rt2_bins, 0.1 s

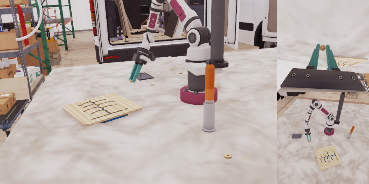R 275 -259 55, 46 20 -87, -41 91 -1, 21. Camera 439 1155 443, -13 -94 -31, -99 15 -6

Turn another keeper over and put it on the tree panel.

0 131 142 131 121 141 128 204
